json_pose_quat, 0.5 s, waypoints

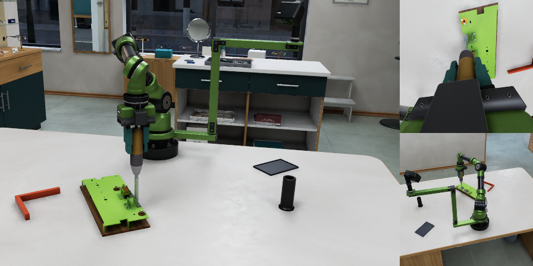R 494 49 201, 0 0 -100, 53 -85 0, 35. Camera 1586 345 612, -95 -10 -31, -12 99 4
{"arm": {"position": [0.494, 0.049, 0.201], "rotation": [0.000, 0.961, 0.277, -0.001], "gripper": 0.035}}

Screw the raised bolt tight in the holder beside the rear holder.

{"arm": {"position": [0.494, 0.049, 0.194], "rotation": [-0.001, 0.961, 0.276, 0.001], "gripper": 0.000}}
